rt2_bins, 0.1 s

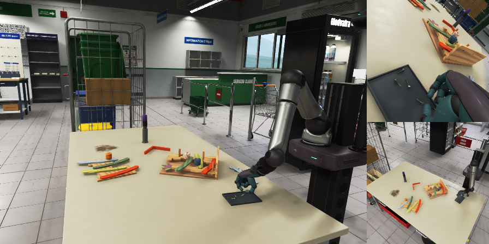R 520 49 13, 1 -3 -100, 31 -95 3, 4, tips 17 33 106, 18 61 108, 6 43 74, -10 40 66, -21 39 60. Base. Camera 1192 922 573, -37 -90 -22, -93 38 3

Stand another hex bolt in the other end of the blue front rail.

0 129 128 126 128 129 124 243 128 128 128 128 128 128 128 128 128 128 128 128 128 128 128 128 128 128
